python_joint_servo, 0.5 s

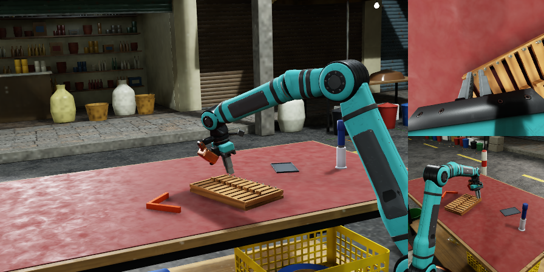R joints -16 20 90 -14 76 -62, 807 156 55, -4 -24 -97, -99 14 0, 13. Base. Camera -666 1140 532, 85 -50 -19, -52 -85 -5
arm.servo_j([-0.274, 0.354, 1.567, -0.238, 1.324, -1.084])
arm.gripper.move(0.013)
base.move(0.000, 0.000, 0.000)

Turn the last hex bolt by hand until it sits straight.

arm.servo_j([-0.272, 0.252, 1.718, -0.273, 0.979, -2.176])
